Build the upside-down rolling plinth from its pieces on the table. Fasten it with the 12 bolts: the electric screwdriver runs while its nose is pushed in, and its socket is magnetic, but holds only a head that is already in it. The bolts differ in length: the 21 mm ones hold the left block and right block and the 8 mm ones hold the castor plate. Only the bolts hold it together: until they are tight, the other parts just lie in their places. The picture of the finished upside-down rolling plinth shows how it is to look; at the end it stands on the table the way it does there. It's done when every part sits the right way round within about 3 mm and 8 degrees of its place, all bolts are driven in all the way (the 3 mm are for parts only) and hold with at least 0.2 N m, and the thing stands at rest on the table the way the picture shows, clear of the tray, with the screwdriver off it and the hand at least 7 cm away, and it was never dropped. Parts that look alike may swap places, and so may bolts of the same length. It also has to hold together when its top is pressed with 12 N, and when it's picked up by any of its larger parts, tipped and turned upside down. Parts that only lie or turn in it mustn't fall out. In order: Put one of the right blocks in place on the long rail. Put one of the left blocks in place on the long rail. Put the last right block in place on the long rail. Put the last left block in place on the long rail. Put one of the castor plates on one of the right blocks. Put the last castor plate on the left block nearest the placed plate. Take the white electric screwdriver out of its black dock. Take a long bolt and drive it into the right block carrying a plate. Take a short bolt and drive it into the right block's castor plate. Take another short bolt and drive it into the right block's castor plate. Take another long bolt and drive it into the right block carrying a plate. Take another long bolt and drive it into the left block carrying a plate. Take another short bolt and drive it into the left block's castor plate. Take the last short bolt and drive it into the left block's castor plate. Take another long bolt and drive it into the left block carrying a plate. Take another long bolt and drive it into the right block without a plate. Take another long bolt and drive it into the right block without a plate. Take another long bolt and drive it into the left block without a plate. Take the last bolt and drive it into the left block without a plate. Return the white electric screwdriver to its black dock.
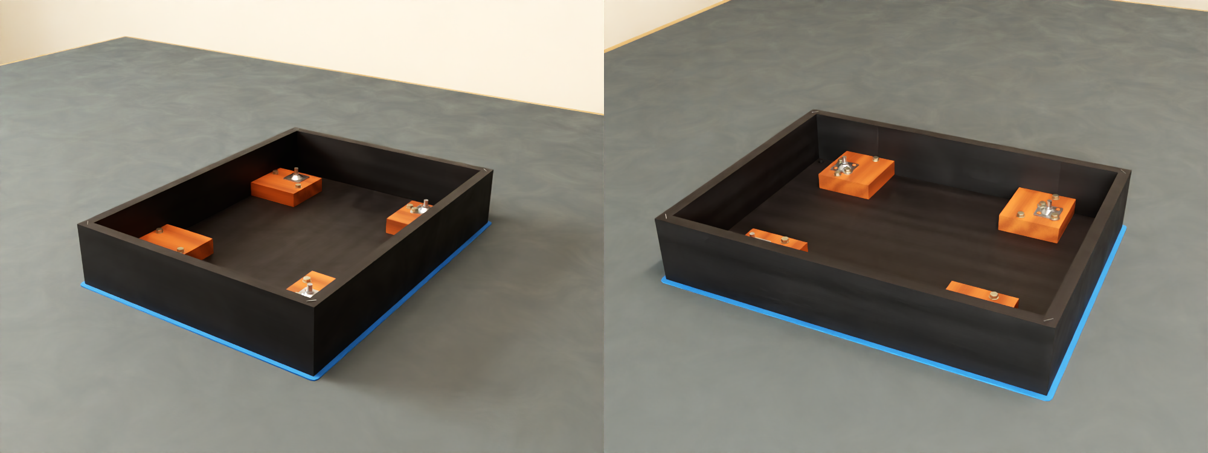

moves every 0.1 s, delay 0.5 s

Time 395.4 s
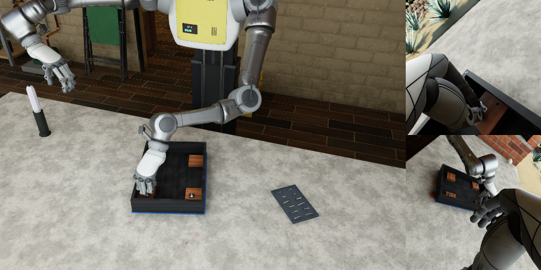C536 R375641521501600499588499452079t511504634i525598636m506599636r489599631e350596616 L455704452500600496541504591000t517461634i517439635m507453578r489457570e539660526

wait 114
R503499501500502500500t500498500i500502500m500501500r500502500 L501497500
R507499501500509500500 L501488500
R512498500500516500500m500502500 L502478501
R517498500500523500500t500497500i500502500m500503500r500502500 L506469503500501500500e507493491
R520498500500528500500t500498500 L514467505500502500500
R522498500499530501500t499496500i500504500m500504500r500504500 L528474510500504500500
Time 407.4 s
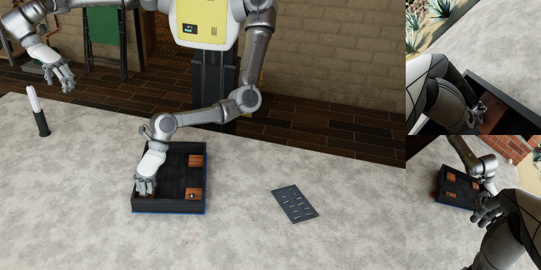C536 R375641521501600499588499452079t511504634i525598636m506599636r489599631e350595616 L455704452500600496541504591003t516464634i517435635m507453580r489457571e539660526

R523498499499530501500t500498500i500502500m500502500r500502500 L541484515501506500500
R523498499499530500500t499496500i500504500m500504500r500504500 L548489517501507500500
R522499500499530499500t500498500i500502500m500502500 L549490518501508500500e550504504
R518501502499530498500t499496500i500504500m500505500r500505500 L550490518502508499500
